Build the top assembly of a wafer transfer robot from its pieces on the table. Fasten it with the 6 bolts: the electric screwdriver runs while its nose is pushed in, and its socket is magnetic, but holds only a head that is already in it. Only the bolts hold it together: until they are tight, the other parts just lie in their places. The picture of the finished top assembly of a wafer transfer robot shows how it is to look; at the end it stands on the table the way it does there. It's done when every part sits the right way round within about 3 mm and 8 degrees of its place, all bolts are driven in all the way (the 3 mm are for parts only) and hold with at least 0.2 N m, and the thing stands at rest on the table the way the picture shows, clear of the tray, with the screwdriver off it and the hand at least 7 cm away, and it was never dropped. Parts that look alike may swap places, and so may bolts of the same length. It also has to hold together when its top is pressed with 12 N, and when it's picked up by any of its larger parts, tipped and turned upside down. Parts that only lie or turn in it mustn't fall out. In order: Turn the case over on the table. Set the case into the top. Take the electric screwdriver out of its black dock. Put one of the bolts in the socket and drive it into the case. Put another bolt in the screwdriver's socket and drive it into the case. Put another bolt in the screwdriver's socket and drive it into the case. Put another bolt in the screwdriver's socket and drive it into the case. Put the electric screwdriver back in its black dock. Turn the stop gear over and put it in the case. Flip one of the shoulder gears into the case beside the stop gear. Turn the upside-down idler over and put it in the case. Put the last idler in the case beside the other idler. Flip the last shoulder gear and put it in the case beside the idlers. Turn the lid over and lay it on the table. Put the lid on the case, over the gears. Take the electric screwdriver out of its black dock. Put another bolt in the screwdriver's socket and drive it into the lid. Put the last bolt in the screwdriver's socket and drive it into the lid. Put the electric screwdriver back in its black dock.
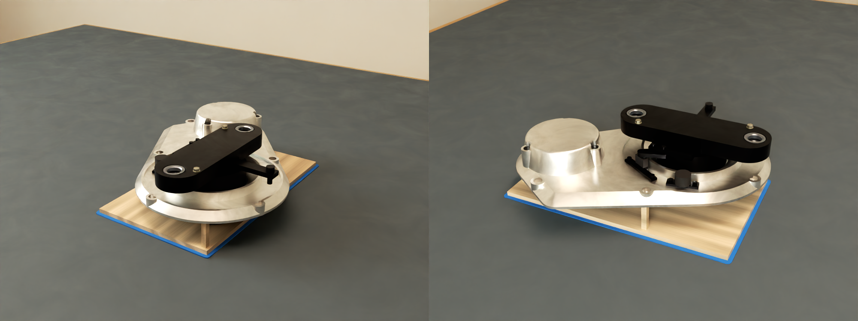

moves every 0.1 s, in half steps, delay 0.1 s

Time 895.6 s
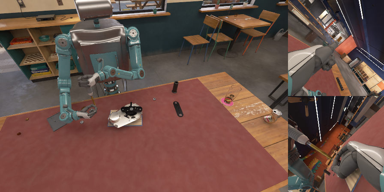C545 R420674400569478569570497429000t518541606i519553607m507545562e349666448 L404619397402494479479501598000t565405579i521464570m505466567e489662474

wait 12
R500500500
R500502500
R500506500
R500508500
R500506500t500505498i501496498
hold
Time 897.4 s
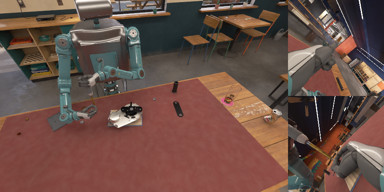C545 R420675400569478569570497429000t518541605i519552607m507545562e349666448 L404619397402494479479501598000t565405579i521464570m505466567e489662474

R500502500
R500500500
hold
hold
hold
hold
hold
hold
L500500500
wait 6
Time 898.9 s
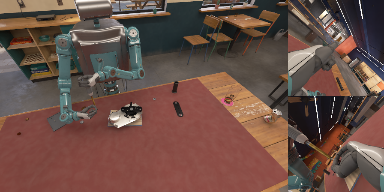C545 R420675400569478569570497429000t518542606i520552607m507545562e350666448 L404619397402494479479501598000t565405579i521464570m505466567e489662474

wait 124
Rt500503498i500497499m500500501
Rt500498500i500502500m500499506
Rt500492502i499508501
Rt500491501i499509501m500499510
Rm500500506
Ri499503500m500500505
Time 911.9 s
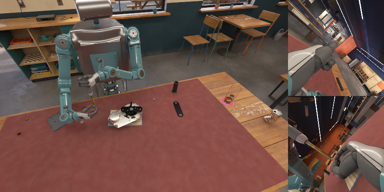C545 R420675400569478569570497429000t518536607i519558608m507543569e350666448 L404619397402494479479501598000t565405579i521464570m505466567e489662474

hold
hold
R501504494498500502500 L510500503
R499512484498502504500 L526502506
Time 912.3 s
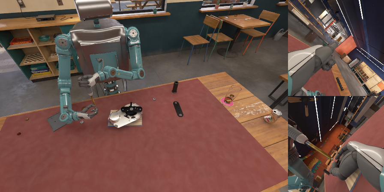C545 R420675399569478569570497429004t518533607i518561608m507543574e350666448 L404619397402494479479501598000t565405579i521464570m505466567e489662474

R510518479493506509500 L547506512
R528518478489510515500 L565512518
R546516482486512521500 L579516521
R559516485484514525500 L593520520
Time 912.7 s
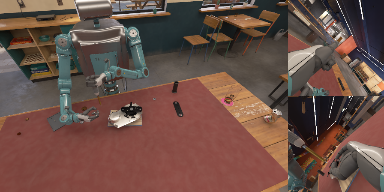C545 R424679395574488566566498425004t518533607i518561608m507543574e351665445 L415621400402494479479501598000t565405579i521464570m505466567e497662478

R567514488482516527500 L599522520e607472545
R569514492480518526500 L598526522
R569512494480518526500 L596528524
R571506496482516527500 L594530524
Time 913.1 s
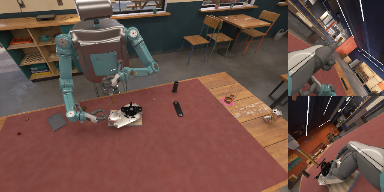C545 R439684392581511557558500418004t518533607i518561608m507543574e353666446 L436627404402494479479501598000t565405579i521464570m505466567e518658488

R569502496484516527500 L586534521
R563502495484514523500 L577538521
R548502498487512517500 L559538515
R536502501491508513500 L539534509
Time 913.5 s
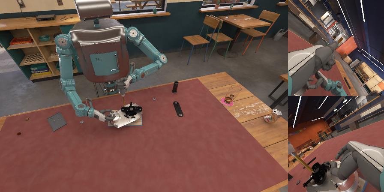C545 R452685391583532546549499413004t518533607i518561608m507543574e356666446 L453634409402494479479501598000t565405579i521464570m505466567e535646499

R522502502493506509500e499496492 L520522506
L506510501
hold
L498500500
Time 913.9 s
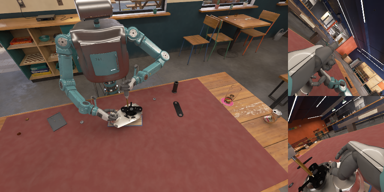C545 R456686391582539542546498411004t518533607i518561608m507543574e356665445 L457638410402494479479501598000t565405579i521464570m505466567e540641502

hold
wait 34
L500502502
L498508502
L496512502
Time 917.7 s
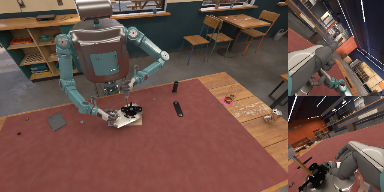C545 R456686391582538542546498411004t518533607i518561608m507543574e356665445 L457639410402494479479501598000t565405579i521464570m505466567e540641502

L498508502
hold
hold
hold
hold
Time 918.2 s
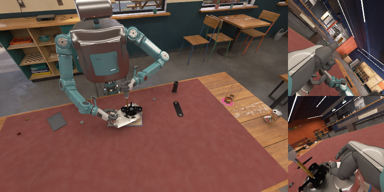C545 R456686391582539542546498411004t518533607i518561608m507543574e356665445 L456640410402494479479501598000t565405579i521464570m505466567e539642502

hold
hold
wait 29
L500500500
L500502500
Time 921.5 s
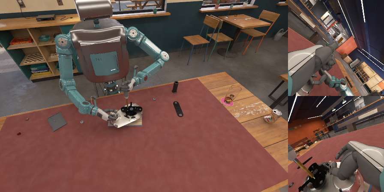C545 R456686391582539542546498411004t518533607i518561608m507543574e356665445 L456640410402494479479501598000t565405579i521464570m505466567e539642502

hold
hold
L498502500
hold
hold
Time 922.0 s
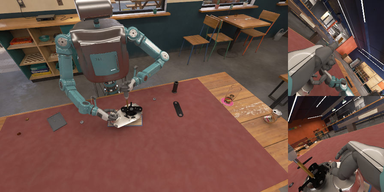C545 R456686391582539542546498411004t518533607i518561608m507543574e356665445 L456641410402494479479502598000t565405579i521464570m505466567e539642502

L500500500
hold
L502502500
hold
L500502502
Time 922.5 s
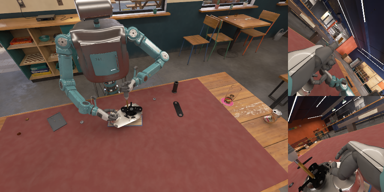C545 R456686391582538542546498411004t518533607i518561608m507543574e356665445 L457642410402494479479501598000t565405579i521464570m505466567e539642502

hold
L498500502
L498500500
hold
L500502498
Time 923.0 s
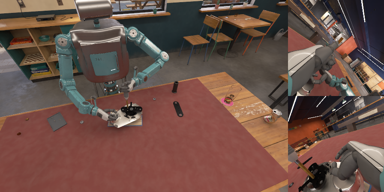C545 R456686391582539542546498411004t518533607i518561608m507543574e356665445 L456642410402494479479502598000t565405579i521464570m505466567e539643502

hold
hold
L500502500
hold
L500500502
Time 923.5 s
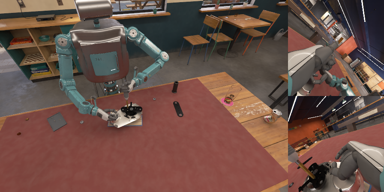C545 R456686391582539542546498411004t518533607i518561608m507543574e356665445 L456642410402494479479501598000t565405579i521464570m505466567e539643502

hold
hold
L500500500
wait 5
L500500500
L500504500
L500508500
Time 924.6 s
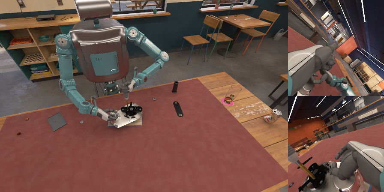C545 R456686391582539542546498411004t518533607i518561608m507543574e356665445 L456643410402494479479502598000t565405579i521464570m505466567e539643502

L500510500502500500500
L500510500
hold
hold
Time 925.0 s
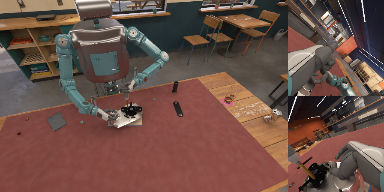C545 R456686391582539542546498411004t518533607i518561608m507543574e356665445 L456643410402494480479502598000t565405579i521464570m505466567e539643502

hold
L502508500
hold
hold
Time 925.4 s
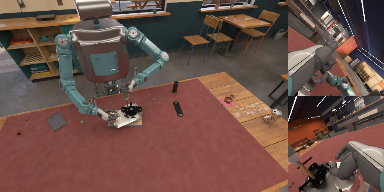C545 R456686391582538542546498411004t518533607i518561608m507543574e356665445 L456643410402495480479502598000t565405579i521464570m505466567e539643502

L500508498
hold
Le502494496
hold
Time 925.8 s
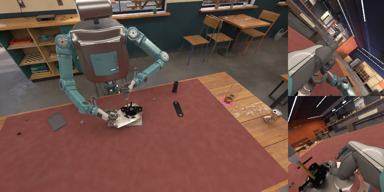C545 R456686391582539542546498411004t518533607i518561608m507543574e356665445 L456644410402495480480502598000t565405579i521464570m505466567e539643502

hold
hold
hold
L500508500
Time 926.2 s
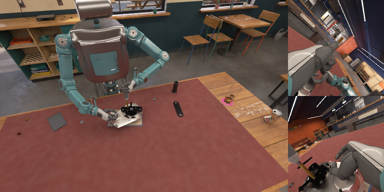C545 R456686391582538542546498411004t518533607i518561608m507543574e356665445 L456644410402495479479502598000t565405579i522464570m505466567e539642501

hold
hold
hold
L500508500
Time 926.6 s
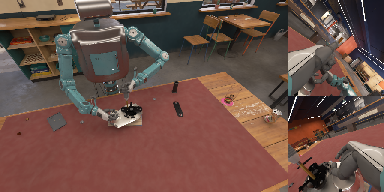C545 R456686391582538542546498411004t518533607i518561608m507543574e356665445 L456644410402495479479502598000t565405579i522464570m505466567e539642501

hold
hold
L502508500
hold
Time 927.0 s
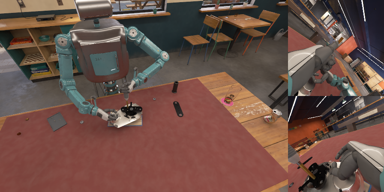C545 R456686391582538542546498411004t518533607i518561608m507543574e356665445 L456644410402495479479502598000t565405579i521464570m505466567e539642501

hold
L500508500
hold
hold
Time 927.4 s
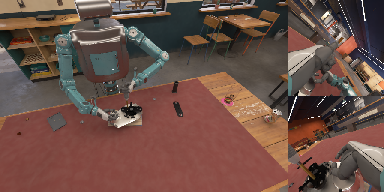C545 R456686391582539542546498411004t518533607i518561608m507543574e356665445 L456644410402494479479502598000t565405579i522464570m505466567e539642501

hold
hold
L500508500
hold
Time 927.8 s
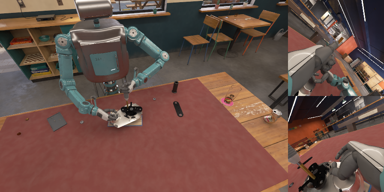C545 R456686391582539542546498411004t518533607i518561608m507543574e356665445 L456644410402495479479501598000t565405579i522464570m505466567e539642501

hold
hold
hold
L500508500
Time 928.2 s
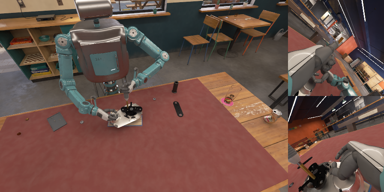C545 R456686391582539542546498411004t518533607i518561608m507543574e356665445 L456644410402495479479501598000t565405579i522464570m505466567e539642501

hold
hold
hold
R490494499498496500500
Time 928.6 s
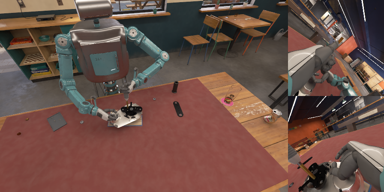C545 R456686391582539542546498411004t518533607i518561608m507543574e356665445 L456644410402495479479501598000t565405579i522464570m505466567e539642501

R476486498496490500500 L500508500
R460484497490482499500
R448486496486474501500
R442490495484470501500
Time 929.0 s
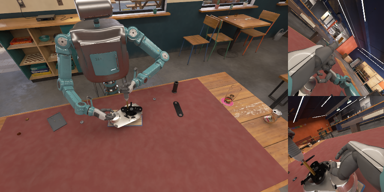C545 R450683391578541548554494416004t518533607i518561608m507543574e353664444 L456645410402495479479502598000t565405579i522464570m505466567e539642501

R438494495482468498500
R438496497482466498500
R436496495482466500500i500501500
R438498495482466500500
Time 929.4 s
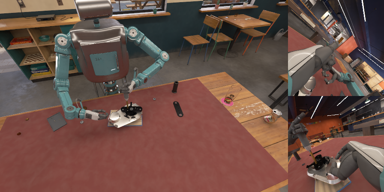C545 R436682391566547559572483433004t518533607i518561608m507543574e349660439 L456645410402495479479501598000t565405579i522464570m505466567e539642501

R438500495482466500500
R438500497482466500500
R438502499482466500500
R438502501482464500500
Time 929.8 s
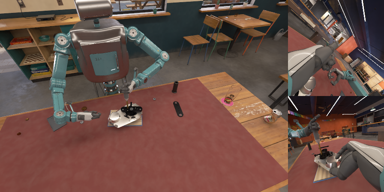C545 R422682390551556566586475455005t518533607i518562608m507543574e348655432 L456645410402495479479501598000t565405579i522464570m505466567e539642501

R440504501482464502500t500499499
R438506499482466502500
R436506501484466503500
R436506501482466500500
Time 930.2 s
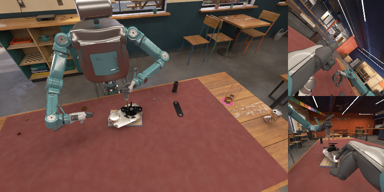C545 R408684390533565568594471482006t518532606i518562608m507543574e348649426 L456645410402495479479501598000t565405579i522464570m505466567e539642501

R438506503482466500500
R438508503482466502500
R438506501482466502500
R438506499482466500500
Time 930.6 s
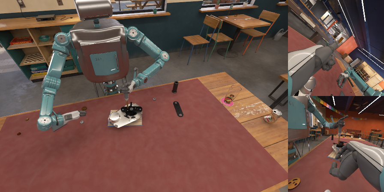C545 R394685391517574565595471509006t518532606i518562608m507543574e348643421 L456645410402495479479501598000t565405579i522464570m505466567e539642501

R438508499482466500500
R436508501482466500500
R436508503482466502500i500501500e479476490
R438506503482466502500
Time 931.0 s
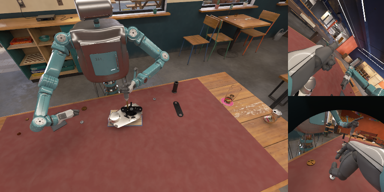C545 R380687391502583556590473536006t518532606i518562608m507543574e347639418 L456645410402495479479501598000t565405579i522464570m505466567e539642501

R440506503482466500500e466476495
R440508503482466500500e462474497
R436508503482466500500
R436510503482466500500e462478503
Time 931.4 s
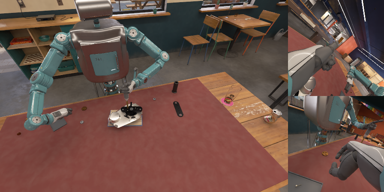C545 R366689391489589543578480560006t518532606i518563608m507543574e340634417 L456645410402495479479501598000t565405579i522464570m505466567e539642501

R436512503482466500500
R436512503482466500500e459478509 L502508500
R436514503482468500500
R442516501484470501500
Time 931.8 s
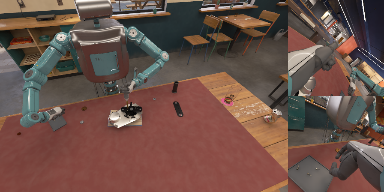C545 R352691391480594527560490579006t518532606i518563608m507543574e331629419 L456645410402495479479501598000t565405579i522464570m505466567e539642501

R450518502484472501500
R460518501488478501500 L500508500
R470518501492484501500
R484512501
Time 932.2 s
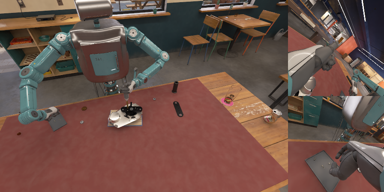C545 R342695390477596514545498589006t518532606i518563608m507543574e325628422 L456645410402495479479501598000t565405579i522464570m505466567e539642501

R492504499
R498502498500500500500
hold
R502500500
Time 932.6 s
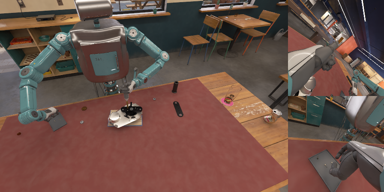C545 R340697390476596512543499590006t518532606i518563608m507543574e324628422 L456645410402495479479502598000t565405579i522464570m505466567e539642501

hold
hold
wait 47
R498506500
R492522501
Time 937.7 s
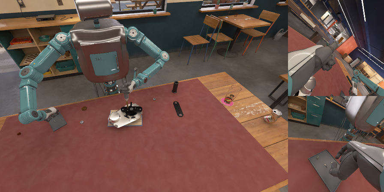C545 R340696390476596512543499590006t518532606i518563608m507543574e324628422 L456645410402495479479502598000t565405579i522464570m505466567e539642501

R488540503
R486556505
R486560505
R492550503
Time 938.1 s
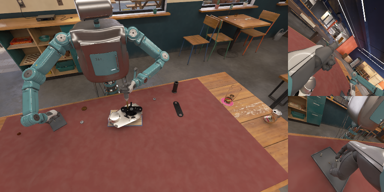C545 R337706391476596512543499590006t518532606i518563608m507543574e326631422 L456645410402495479479502598000t565405579i522464570m505466567e539642501

R498534500
R500516498498498500500
hold
R500500500
